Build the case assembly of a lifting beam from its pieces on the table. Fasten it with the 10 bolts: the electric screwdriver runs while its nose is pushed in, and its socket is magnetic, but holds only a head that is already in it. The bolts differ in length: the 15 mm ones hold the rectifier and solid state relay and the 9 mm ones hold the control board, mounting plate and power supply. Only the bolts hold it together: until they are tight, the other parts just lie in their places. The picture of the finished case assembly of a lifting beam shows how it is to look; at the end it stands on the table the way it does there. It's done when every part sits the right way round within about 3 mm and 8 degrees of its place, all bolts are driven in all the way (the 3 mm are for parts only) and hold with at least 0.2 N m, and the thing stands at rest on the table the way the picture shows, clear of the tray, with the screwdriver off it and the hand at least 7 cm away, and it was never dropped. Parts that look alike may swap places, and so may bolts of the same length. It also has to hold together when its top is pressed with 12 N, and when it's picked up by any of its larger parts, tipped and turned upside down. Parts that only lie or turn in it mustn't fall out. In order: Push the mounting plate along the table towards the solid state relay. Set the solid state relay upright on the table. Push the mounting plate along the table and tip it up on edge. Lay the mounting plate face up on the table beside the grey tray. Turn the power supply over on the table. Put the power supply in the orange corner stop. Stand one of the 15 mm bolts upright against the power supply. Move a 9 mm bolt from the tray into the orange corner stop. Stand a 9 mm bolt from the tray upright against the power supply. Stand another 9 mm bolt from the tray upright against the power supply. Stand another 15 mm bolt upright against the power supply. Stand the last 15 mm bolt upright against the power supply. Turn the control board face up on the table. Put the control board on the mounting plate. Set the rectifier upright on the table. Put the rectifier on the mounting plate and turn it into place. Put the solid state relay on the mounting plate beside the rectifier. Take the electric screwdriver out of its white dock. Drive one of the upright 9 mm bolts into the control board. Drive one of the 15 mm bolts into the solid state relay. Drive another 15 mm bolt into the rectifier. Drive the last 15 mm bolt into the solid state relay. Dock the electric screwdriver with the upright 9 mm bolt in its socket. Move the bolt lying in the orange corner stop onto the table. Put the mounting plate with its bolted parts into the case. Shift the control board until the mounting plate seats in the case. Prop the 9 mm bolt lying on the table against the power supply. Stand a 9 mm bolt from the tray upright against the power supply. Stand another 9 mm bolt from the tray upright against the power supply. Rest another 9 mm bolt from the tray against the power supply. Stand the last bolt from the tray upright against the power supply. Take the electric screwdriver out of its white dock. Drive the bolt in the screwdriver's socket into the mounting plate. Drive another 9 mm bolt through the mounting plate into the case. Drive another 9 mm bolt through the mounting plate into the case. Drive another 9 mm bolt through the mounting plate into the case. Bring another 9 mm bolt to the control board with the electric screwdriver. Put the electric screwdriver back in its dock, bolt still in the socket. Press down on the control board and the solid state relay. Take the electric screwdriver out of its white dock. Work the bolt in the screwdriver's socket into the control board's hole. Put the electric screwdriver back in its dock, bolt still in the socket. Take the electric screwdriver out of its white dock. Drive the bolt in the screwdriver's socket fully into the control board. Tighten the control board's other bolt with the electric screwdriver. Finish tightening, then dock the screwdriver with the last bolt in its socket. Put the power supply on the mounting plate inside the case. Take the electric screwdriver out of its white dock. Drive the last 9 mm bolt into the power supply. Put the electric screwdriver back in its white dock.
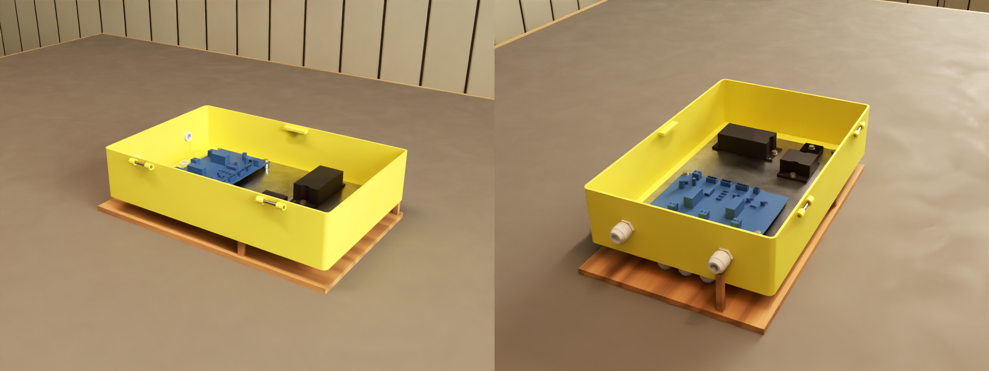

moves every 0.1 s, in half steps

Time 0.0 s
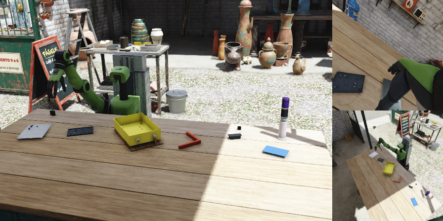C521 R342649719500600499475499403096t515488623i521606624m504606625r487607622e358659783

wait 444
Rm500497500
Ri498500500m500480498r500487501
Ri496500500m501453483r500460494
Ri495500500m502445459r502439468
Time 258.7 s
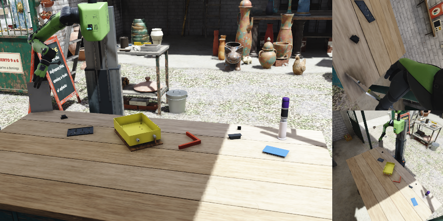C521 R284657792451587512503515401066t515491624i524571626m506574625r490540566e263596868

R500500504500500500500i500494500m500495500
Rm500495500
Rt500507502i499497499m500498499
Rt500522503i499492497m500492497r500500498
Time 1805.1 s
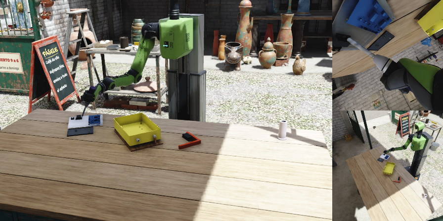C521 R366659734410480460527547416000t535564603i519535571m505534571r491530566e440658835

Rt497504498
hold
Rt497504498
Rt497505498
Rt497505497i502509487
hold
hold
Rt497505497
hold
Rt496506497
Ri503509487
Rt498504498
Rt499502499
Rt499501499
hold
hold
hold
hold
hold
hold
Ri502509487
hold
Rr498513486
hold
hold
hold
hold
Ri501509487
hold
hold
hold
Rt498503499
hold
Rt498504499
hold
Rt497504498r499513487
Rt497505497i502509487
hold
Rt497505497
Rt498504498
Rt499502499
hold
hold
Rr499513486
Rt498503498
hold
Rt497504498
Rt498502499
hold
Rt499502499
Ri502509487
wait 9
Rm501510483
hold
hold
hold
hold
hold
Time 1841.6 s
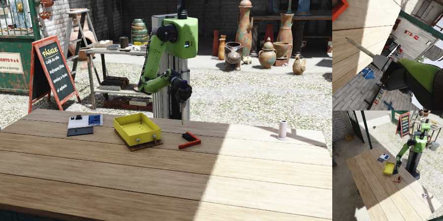C521 R511633635464511407593516466000t536563603i520535571m505534571r491530566e467648741

R445478420502516499500
R439482423500516500500r499514488
R435486429499516498500
R437490437501514497500
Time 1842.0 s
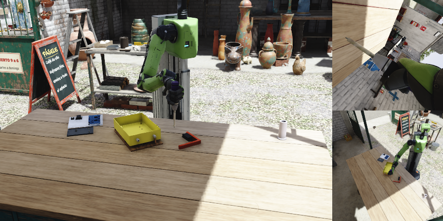C521 R498629618453511412588516455000t536563603i520535571m505534571r491530566e467641731

R442492448500514496500t499502499
R446494457500512496500r499513487
R455498466500510496500
R465500477501506497500
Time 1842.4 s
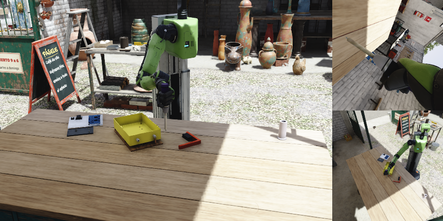C521 R486628608446512416584513448000t536563603i520535571m505534571r491530566e466636726

R481500489501504497500
R495500498
hold
hold
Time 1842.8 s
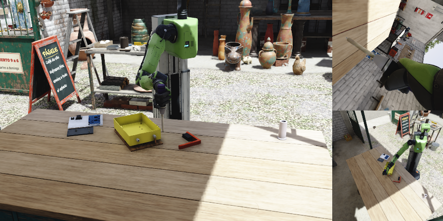C521 R483628606445512418583513446000t536563603i520535571m505534571r491530566e466634725

Ri502509487
B500500501
R512500501502498499500 B500500506
R529500500502496499500 B500500517
R554500497502492499500 B500500529
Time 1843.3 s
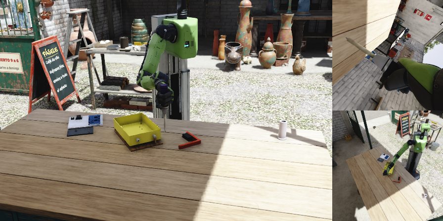C521 R489628606447512416585513449000t536563603i520535571m505534571r491530566e469635724

R574498494502490499500 B500500541
R584498496502490499500 B500500551
R582496501502490499500 B500500560
R574498507502490499500 B500500567
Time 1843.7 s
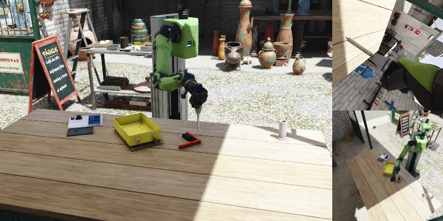C521 R534628604465512407593513467000t536563603i520535571m505534571r491530566e494636717

R564500509502490499500 B500500574
R556498511499492498500r498513487 B500500579
R546500514502494499500 B500500582
R534498515502496499500i502510488 B500500583
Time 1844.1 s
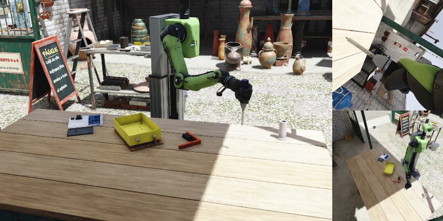C521 R593628616492512401599513494000t536563603i520535571m506534571r491530566e526636716

R519498513502496499500 B500500582
B500500581
R497498504502500499500 B500500577
R488498497 B500500572
